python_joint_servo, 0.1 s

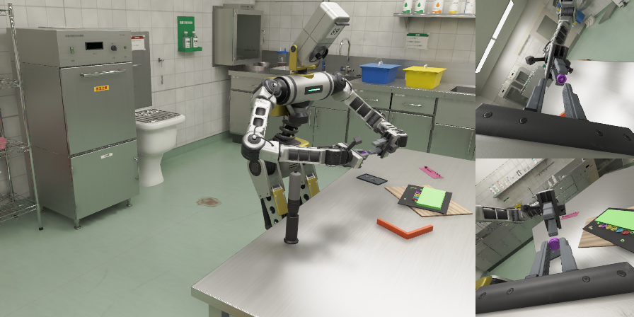R joints 40 47 -61 103 -41 43 -67, 397 -20 947, -2 99 -14, 94 -3 -33, 18. L joints 29 46 -47 101 -38 50 -161, 400 45 960, 0 -100 0, -34 0 -94, 30. Torso joints 408. Base. Camera 1276 -1446 1443, -72 63 -31, 65 76 2
right.servo_j([0.703, 0.823, -1.065, 1.792, -0.716, 0.756, -1.171])
right.gripper.move(0.018)
left.servo_j([0.503, 0.797, -0.823, 1.760, -0.663, 0.873, -2.817])
left.gripper.move(0.030)
torso.move(0.408)
base.move(0.000, 0.000, 0.000)

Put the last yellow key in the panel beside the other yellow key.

right.servo_j([0.628, 0.771, -0.996, 1.766, -0.630, 0.762, -1.251])
right.gripper.move(0.015)
